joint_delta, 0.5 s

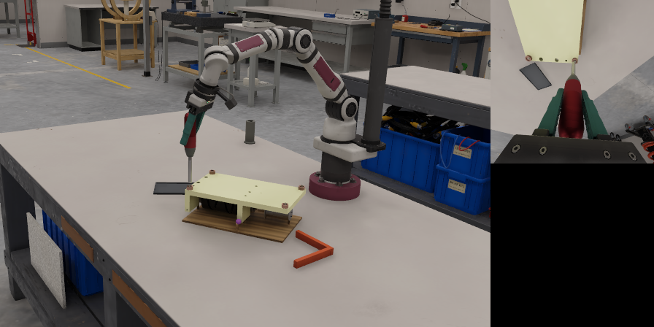R joints -1 38 66 -42 79 45, 529 -61 243, 17 -30 -94, 87 50 0, 33. Camera 1306 1280 699, -56 -77 -32, -81 58 4

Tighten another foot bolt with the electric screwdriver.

R498506499503493505467
